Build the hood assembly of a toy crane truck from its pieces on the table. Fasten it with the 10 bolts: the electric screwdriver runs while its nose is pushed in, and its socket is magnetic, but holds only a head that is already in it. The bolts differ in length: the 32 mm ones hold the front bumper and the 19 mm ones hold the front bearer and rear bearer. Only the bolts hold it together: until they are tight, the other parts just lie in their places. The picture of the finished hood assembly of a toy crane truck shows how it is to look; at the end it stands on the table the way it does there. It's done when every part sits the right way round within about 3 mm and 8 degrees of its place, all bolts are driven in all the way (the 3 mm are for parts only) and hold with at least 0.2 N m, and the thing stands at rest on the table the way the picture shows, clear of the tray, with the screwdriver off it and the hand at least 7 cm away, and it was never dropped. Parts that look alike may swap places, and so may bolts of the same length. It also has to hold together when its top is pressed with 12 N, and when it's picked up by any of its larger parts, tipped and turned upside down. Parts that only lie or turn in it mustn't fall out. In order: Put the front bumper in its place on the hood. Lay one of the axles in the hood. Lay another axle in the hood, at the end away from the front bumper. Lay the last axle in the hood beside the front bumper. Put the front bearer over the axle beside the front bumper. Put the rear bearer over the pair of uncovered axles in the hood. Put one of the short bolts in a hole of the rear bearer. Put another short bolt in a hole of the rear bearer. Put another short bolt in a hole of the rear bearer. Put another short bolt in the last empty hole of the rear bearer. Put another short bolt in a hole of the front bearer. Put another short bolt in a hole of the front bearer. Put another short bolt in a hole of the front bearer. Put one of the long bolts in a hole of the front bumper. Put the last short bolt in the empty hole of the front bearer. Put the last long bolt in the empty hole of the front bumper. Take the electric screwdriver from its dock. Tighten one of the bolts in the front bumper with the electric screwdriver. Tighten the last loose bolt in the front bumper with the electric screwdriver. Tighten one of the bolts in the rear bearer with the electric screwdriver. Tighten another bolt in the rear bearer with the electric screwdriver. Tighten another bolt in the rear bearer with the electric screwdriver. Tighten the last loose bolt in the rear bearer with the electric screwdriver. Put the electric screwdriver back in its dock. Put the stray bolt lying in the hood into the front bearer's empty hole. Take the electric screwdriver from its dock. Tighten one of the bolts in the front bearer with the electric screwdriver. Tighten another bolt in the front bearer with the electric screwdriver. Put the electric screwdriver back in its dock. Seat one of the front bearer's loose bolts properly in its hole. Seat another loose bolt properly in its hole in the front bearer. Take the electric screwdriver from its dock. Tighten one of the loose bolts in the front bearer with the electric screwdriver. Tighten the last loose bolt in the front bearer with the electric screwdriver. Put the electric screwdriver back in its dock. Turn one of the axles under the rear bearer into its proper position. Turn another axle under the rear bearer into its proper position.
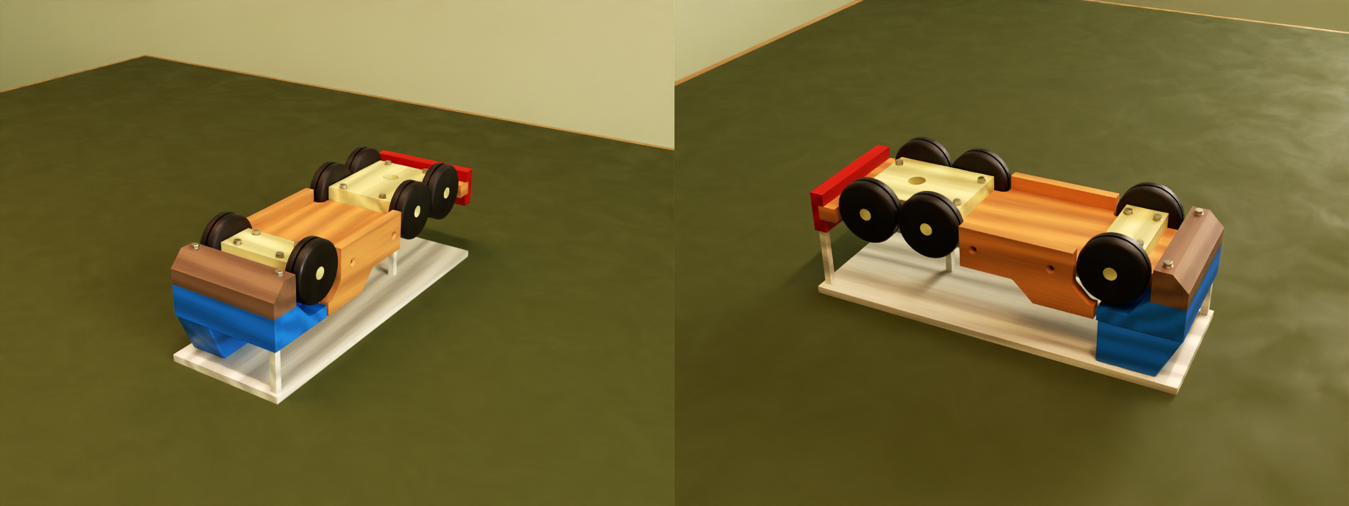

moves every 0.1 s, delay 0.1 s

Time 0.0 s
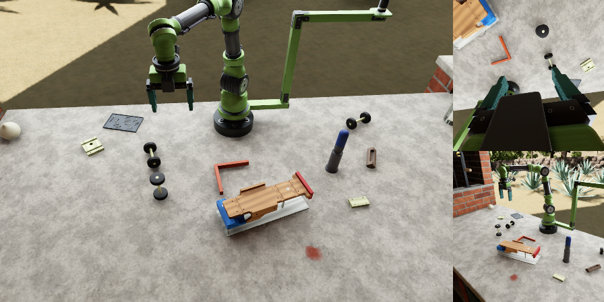C545 R463648439500600500400500493094e503599505

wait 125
R502500498499501500500
R506500496498502501500
R512500491497502501500
R519500487496502501500
R528501482495503502500
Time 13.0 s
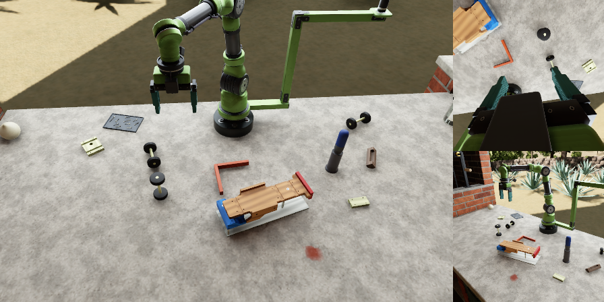C545 R466649437499600497400499495094e504599506

R536501479495504502460
R542502479495504501460
R546502480495503501460
R548503481495503501463
R549503483495503501500
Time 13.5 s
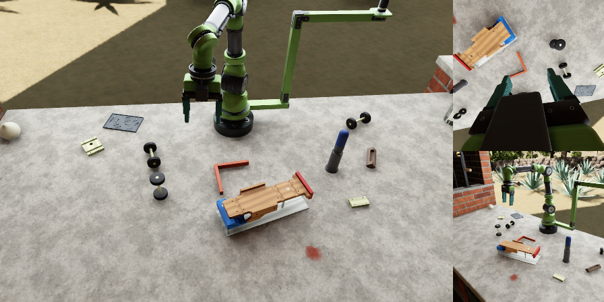C545 R490650425495599487400495502062e508599508

R550504486495503501500
R550505488496503501500
R550505489496503500500
R550505491496503500500
R551506493496503501500
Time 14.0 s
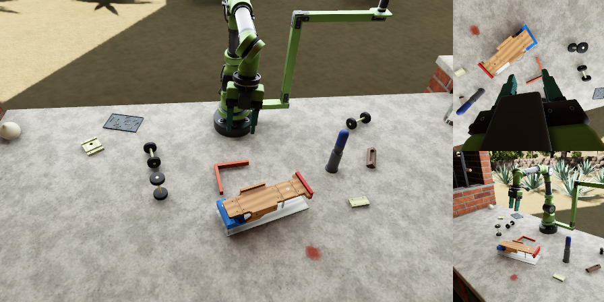C545 R514652419493598481400494508054e510599508

R551506495496503501500
R551506498496502500500
R550506500496502500500
R551507502496502500500
R551508504496503500500
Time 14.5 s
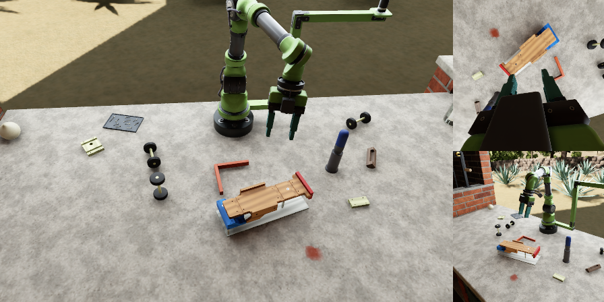C545 R544656417490596474401493513054e513600501

R551508506496503500500
R550508508496502500500
R549509510496502500500
R548510511496502500500
R548512513497502500500
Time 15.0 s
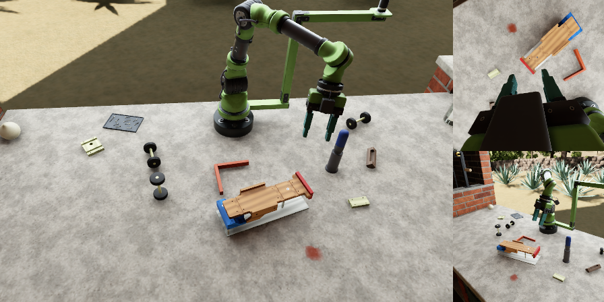C545 R569660421488594468402493518054e519602495

R548512515497502500500
R547512516496502500500
R545512518496502500500
R545513520496502500500e526513489
R545514522496502500500
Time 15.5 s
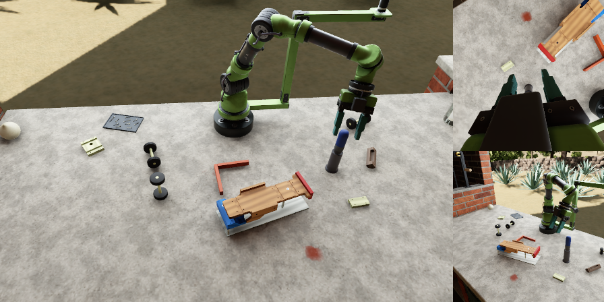C545 R596667431485591462403494523054e534609486

R543516523497502500500
R541516525497502500500
R540517526496502500500
R539519527496502499500
R537521528497502499500
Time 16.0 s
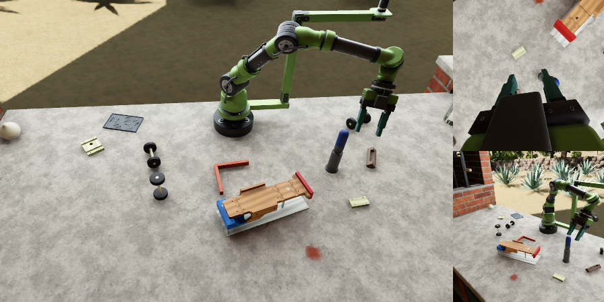C545 R616675443483589457404495527054e549616486

R536523529496501500500
R534526530496501500500e532526508
R531528529496502500500e529530503
R527532527496502500500e527533501
R525536526496502500500e526535502
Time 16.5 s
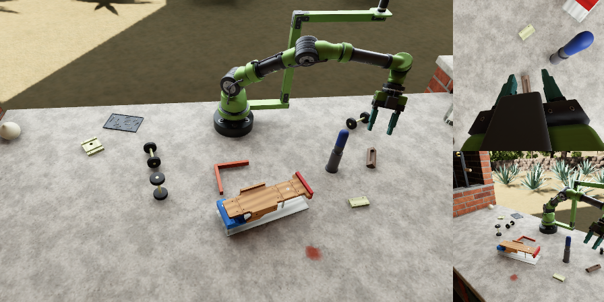C545 R636691460481585451405497531054e569633490

R522539523497502499500e523537502
R518541519497501499500e520537501
R512538513497501500500e515533498
R506533508498501500500
R503525503
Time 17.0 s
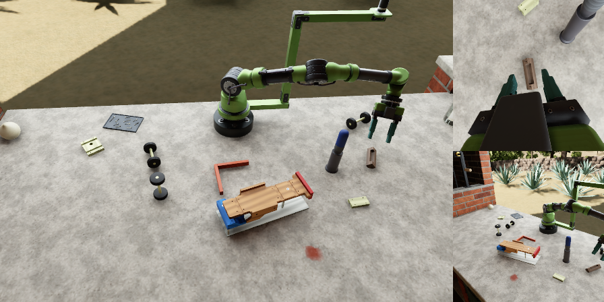C545 R644711469480582447406499534054e579651491

R501516502
R500508501
R500503500500500500500
R500501500
hold
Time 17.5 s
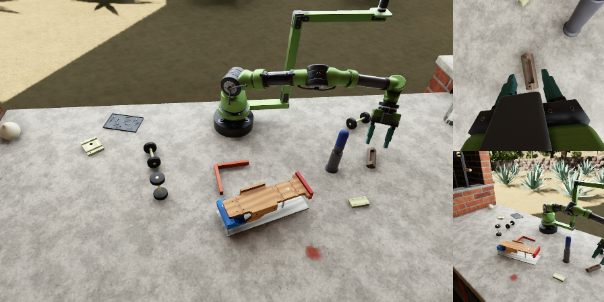C545 R644715469480582447406499534054e580653491

hold
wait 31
R500502500
R500505500
R500510501e501508496
R501516501500499500500
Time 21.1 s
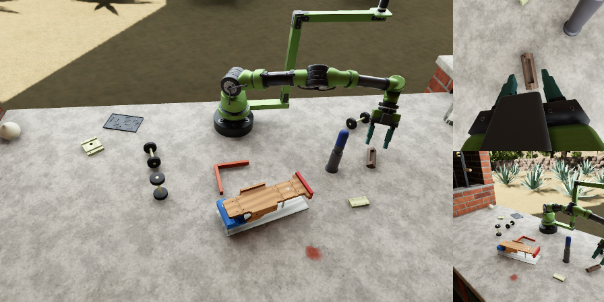C545 R644716470480582447406499534054e580654491

R501520501
R500521501
R500518500
R500512500
R500506500
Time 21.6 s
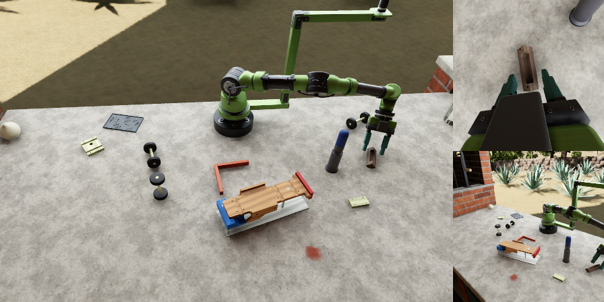C545 R644726470480582446406499534054e581660489

hold
hold
R500500500500500500460
R500500500500500500460
R500500500500500500460
R500500500500500500460
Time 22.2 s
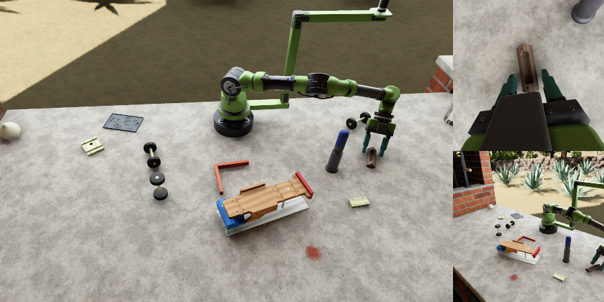C545 R644727470480582446406499533041e581660489

R500500500500500500465
hold
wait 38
R500498500
R500494500
R498487500501500501500
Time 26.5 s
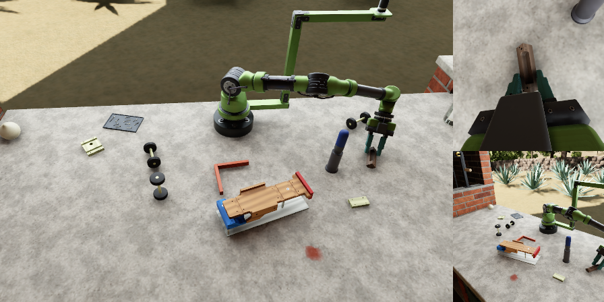C545 R644727470480582446406499534034e581660489

R495480501504500502500
R489475504510499505500
R479474509519499509500
R473476513526499510500
R471480516530500509500e482488475
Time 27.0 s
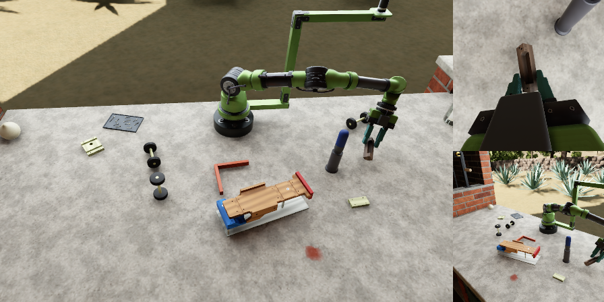C545 R636714473472591468406481529034e576650484

R473485519532502506500
R478488519533505503500
R484489519533507499500
R491489517532509495500
R499489513529512491500e474517463
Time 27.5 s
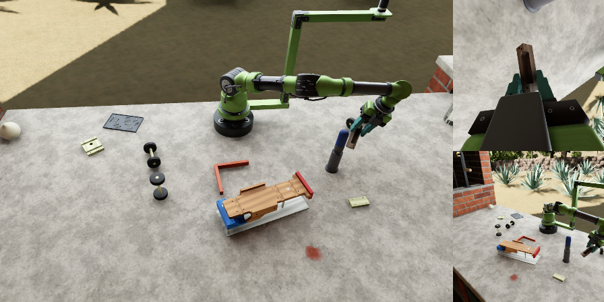C545 R626707483471592526409465521034e565650468

R506489508527514487500
R512490500524516484500
R517491492521518483500
R522495483518520481500
R524500474515522480500e467538475
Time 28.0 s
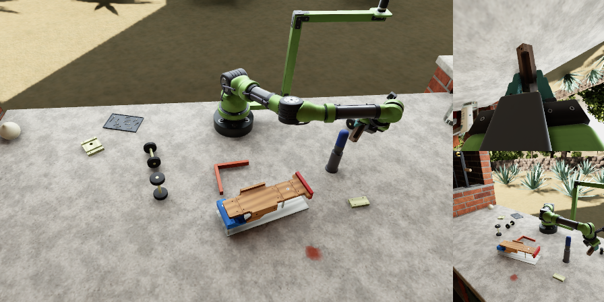C545 R633702482511575565409481537034e549663451

R523506468511522480500
R520512465507521482500
R514516470505517487500
R508519479503511492500
R504517489501505495500
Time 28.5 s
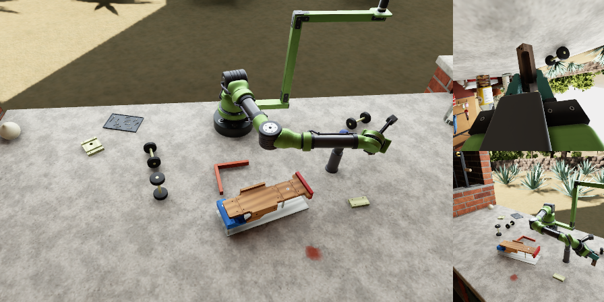C545 R642707467550558564422497562034e537678444

R501513496e497512500
R500508499499501500500
hold
hold
hold
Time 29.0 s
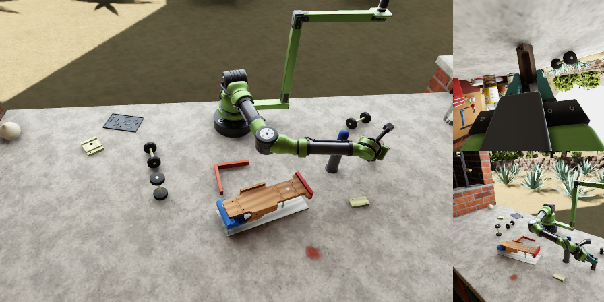C545 R642712465553557562424500565034e535684443

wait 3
R500501500
R500502500
R500502500
R500502500
R500502500
R500502500
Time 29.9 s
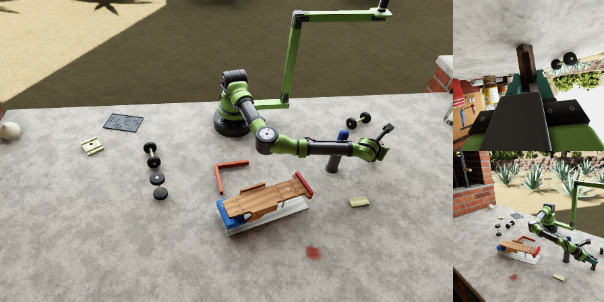C545 R642713465553557562424500565034e535684443

R500502500
R500502500
R500503500
R500504500
R500500500500500500500
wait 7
R500500500500500500515
hold
hold
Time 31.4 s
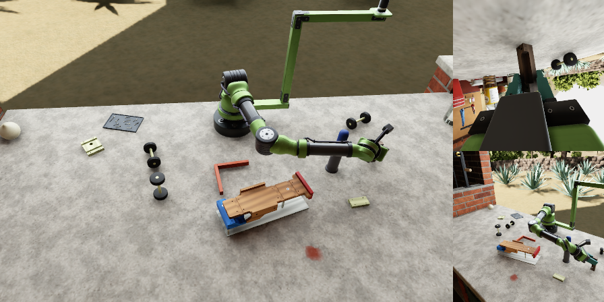C545 R642713465553557563424500565034e535684443

hold
hold
hold
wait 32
R500498500
R500494500
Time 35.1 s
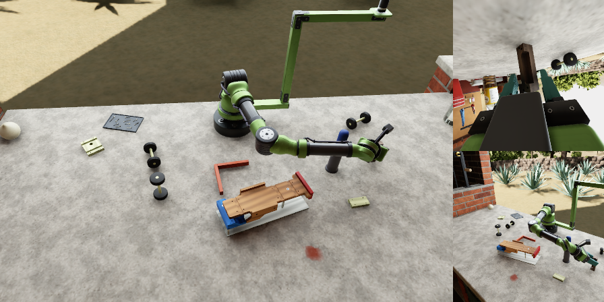C545 R642713465553557563424500565049e535684443

R500486500
R500479501
R500476500495499501500
R500478500488498501494
R500484500479497502500e505466503
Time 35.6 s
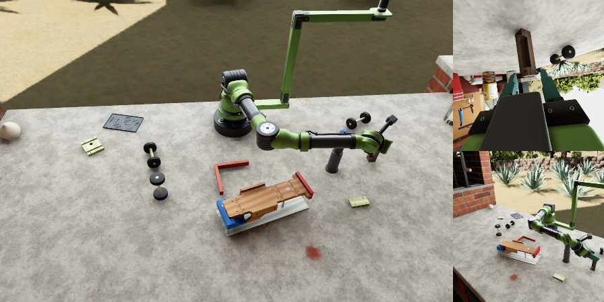C545 R642704465552560560423503564049e535678443

R500492500472495504500
R501497500468494505504
R501498501467493506500e513457515
R501498501467493507500
R501499501468492508500
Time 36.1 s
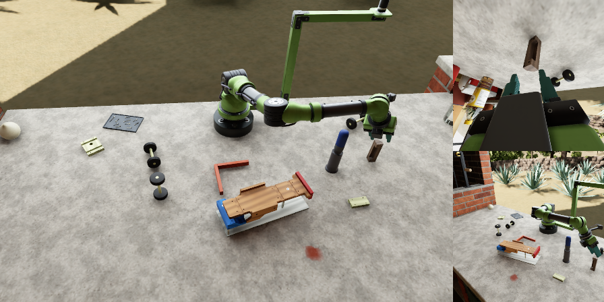C545 R643701465540590519415528545043e542653449

R500499501468491509500
R500498501469491510500e523470530
R500498501469492511500
R500497501469492513500
R500496500470492514500
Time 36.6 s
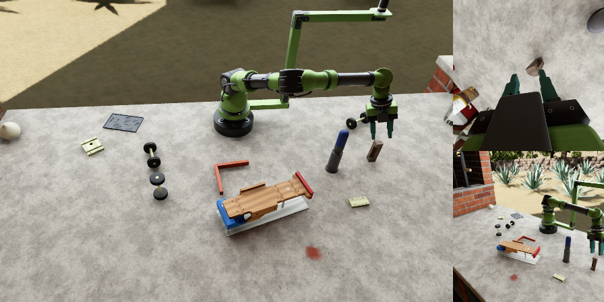C545 R643700466522593470404527512043e554636466

R500496500471493515500
R499496500473493515500
R499496500477494514500e521500530
R500497500483496510500
R500499500489498507500
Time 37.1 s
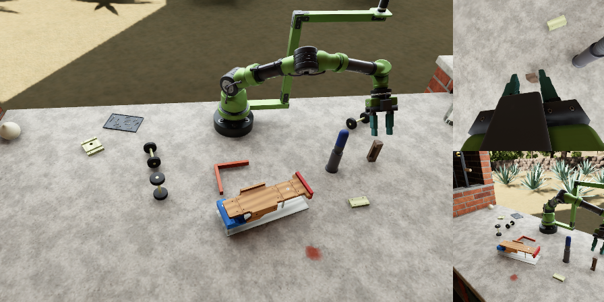C545 R642698465507574433400503494043e566634484

R500499500494499504500
R500500500
hold
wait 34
R500503500
R500507500
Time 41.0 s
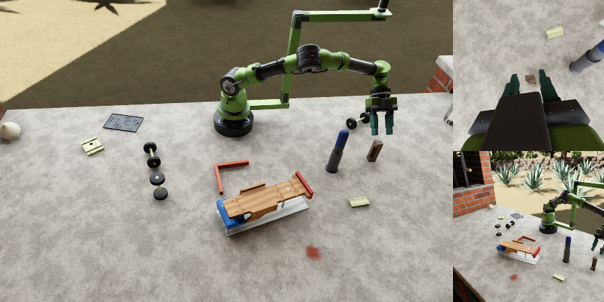C545 R642698465505571430400500493043e568634486

R500514501
R500519501500501500500
R500522500
R501520500
R500515501
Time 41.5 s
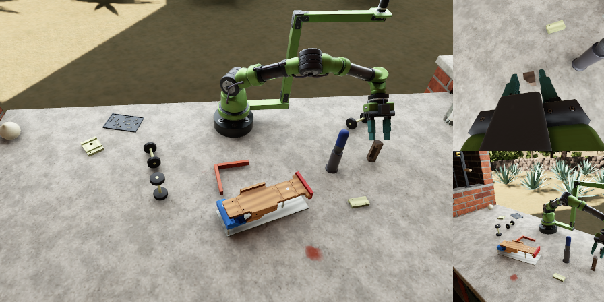C545 R642706465504571430400500494043e570638485

R500509500
hold
R500502500
R500500500500500500460
R500500500500500500460
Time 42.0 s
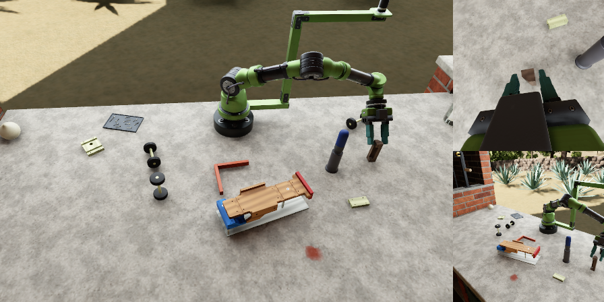C545 R642710466504571430400500494043e571640485

R500500500500500500460
hold
hold
R500500500500500500468
hold
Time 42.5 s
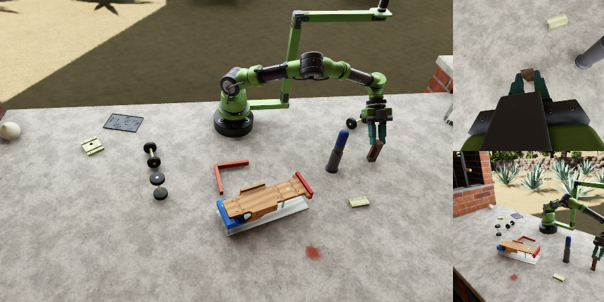C545 R642710466504571430400500494025e571640485

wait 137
R500496500
R500491500
R498482498
R496474496500502500500
R493466492501504501500e490486499
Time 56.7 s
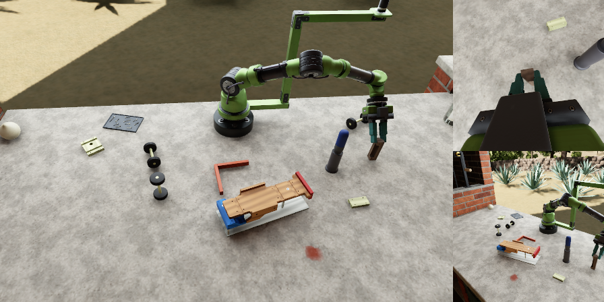C545 R642706465504571430400500493024e570637486

R490460487502505502500
R486457482502506502500
R482457479502508503500
R478459477503510503500
R476461475503511503500
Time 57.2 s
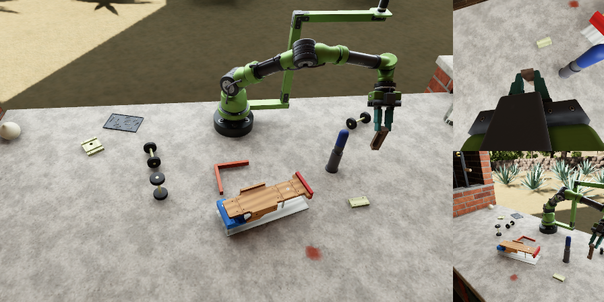C545 R636685458495573432400497503024e563628486

R473464474504512503500
R470467474505513504500
R466471474505514504500
R463474474506514503500e489494493
R460477475507515503500
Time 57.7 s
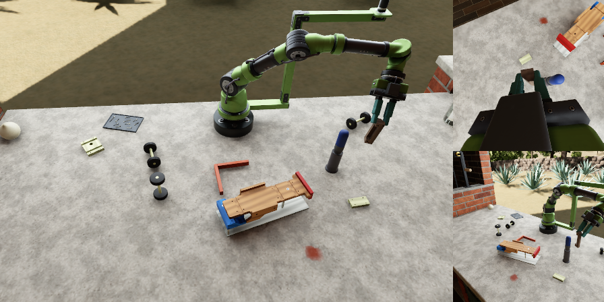C545 R619665443474578443404489527024e555621485

R457480476508517503500
R456483479509518502500
R454486480510518501500
R453489483512519499500
R451492486513521498500
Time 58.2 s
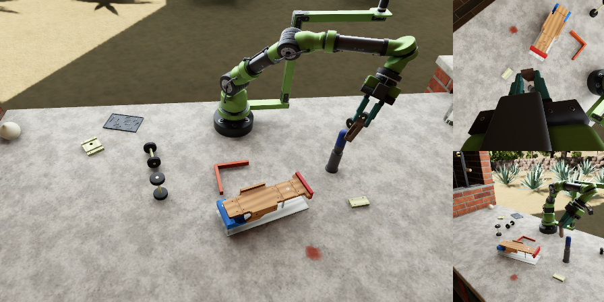C545 R595655431458585468418479553024e548619481

R451494490514522496500
R451496493514524494500
R454499497515526490500e466493485
R458502500514527487500
R465505500513527485500
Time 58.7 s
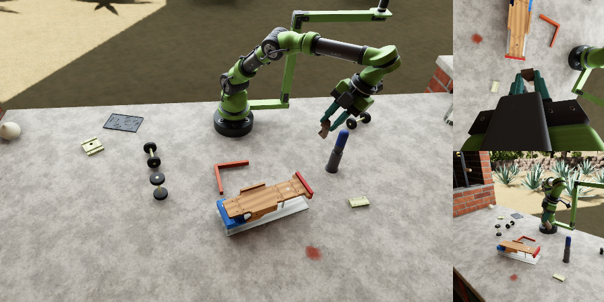C545 R570653427466593510444471577024e532615474

R471506499510526483500
R477507496507526481500
R481507493504527479500
R483508488501528479500
R484508484499528480500
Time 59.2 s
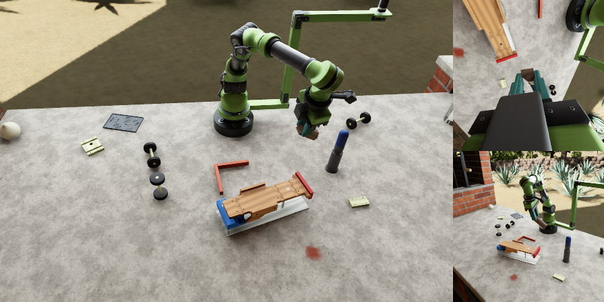C545 R556657425510595530477473593024e511609476

R483509480496528481500
R481509476493529482500
R476511473491529484500
R472512472490529486500
R465515472489530488500
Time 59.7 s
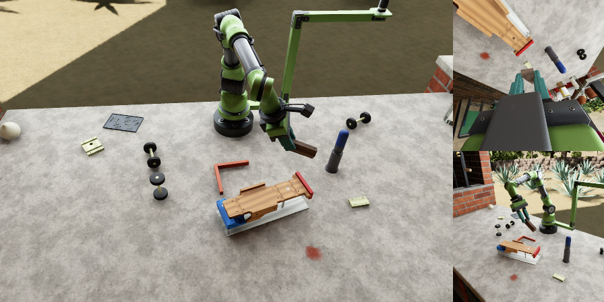C545 R546662414547588508516483597024e503605486

R459518473489530491500
R456521477490529494500
R455523481491527496500
R456526486492525497500
R456529490493523498500
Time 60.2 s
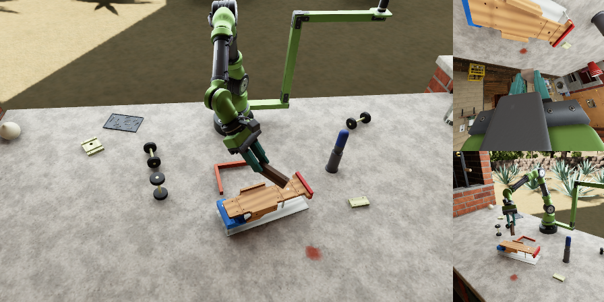C545 R522674401552576460566494575024e500602496

R458532494494522500500
R460535498496520500500
R464537502497518500500e485504496
R469537503498515501500
R477534503499511501500
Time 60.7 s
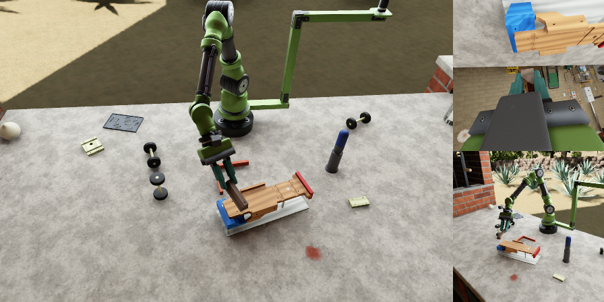C545 R503690399535571439588498548024e495602495

R485530503499508501500
R492521502
R497513501500502500500
R499506500
R500502500
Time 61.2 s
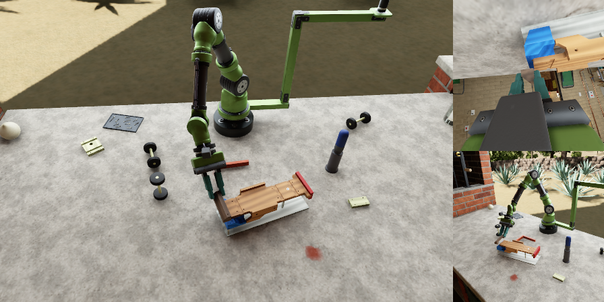C545 R495704400526571434593500537024e487606491

hold
hold
hold
hold
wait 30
R500501500498500499500
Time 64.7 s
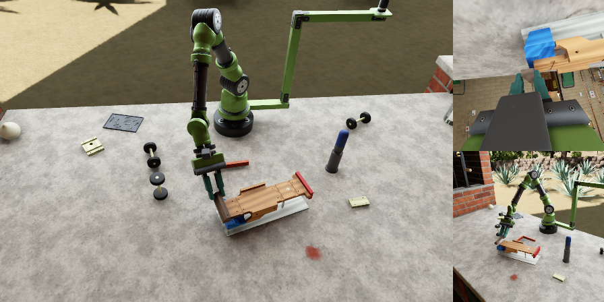C545 R495704400526571434593499536024e487606491

R500503499497499499500
R500504499496499499500
R500503499496500499500e499502496
hold
hold
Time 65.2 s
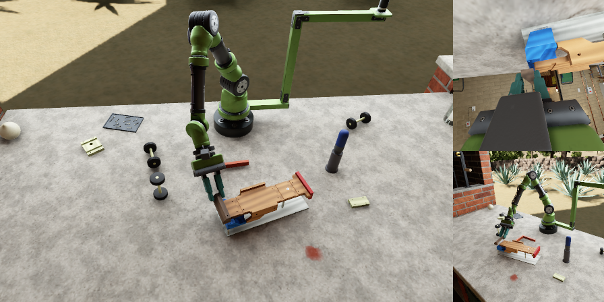C545 R495705400528566430593500537024e485607489

hold
hold
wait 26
R500502501499500501500
R499504502
R500505502
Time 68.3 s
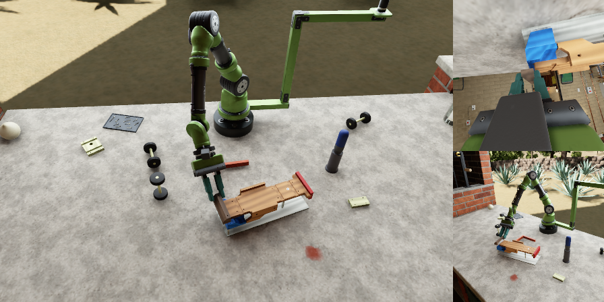C545 R495706400527566430593501537024e485607489

R501505501
R501505500
R501505500
R502504501
R504502502
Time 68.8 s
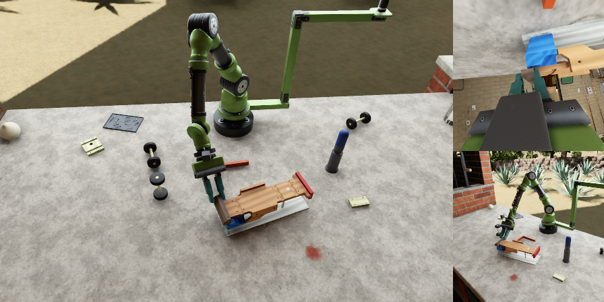C545 R496709401527566430593501537024e484608487

R504501502
R505500502
R505500502
R505500502
R503501501
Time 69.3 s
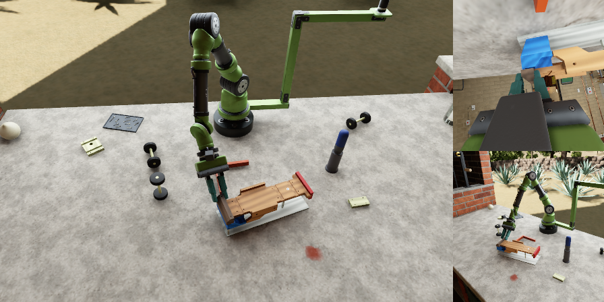C545 R498709401527566430593501537024e486608487

R502502501
R501502500
R501502500
hold
hold
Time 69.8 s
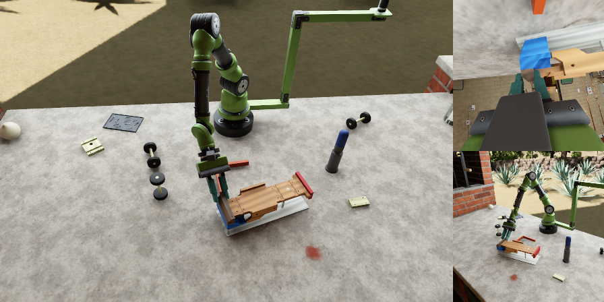C545 R499710402527566430593501537024e486608487

hold
hold
hold
R501501500500499500514
R501501500500499500508
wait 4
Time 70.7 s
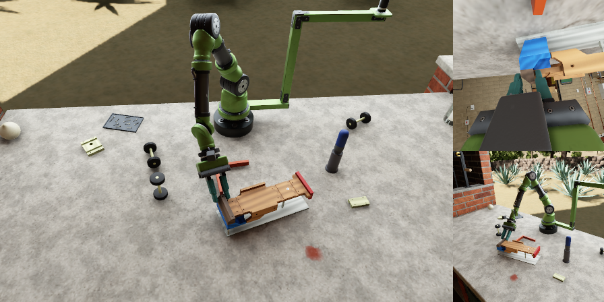C545 R499710402527566430593501537032e486608487

R499500500
hold
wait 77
R500499500
R500496500
R500492500
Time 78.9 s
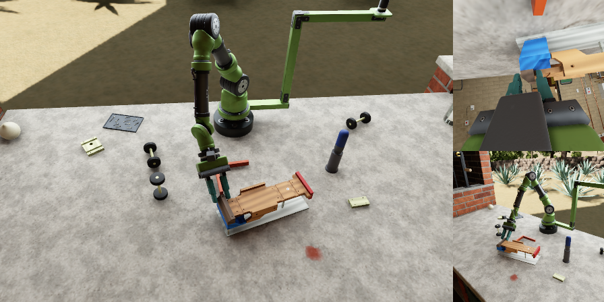C545 R499710402527566430593501537032e486608487

R500484500
R500476500
R497478500500494508500
R494484500499487517500
R489492499499483523500
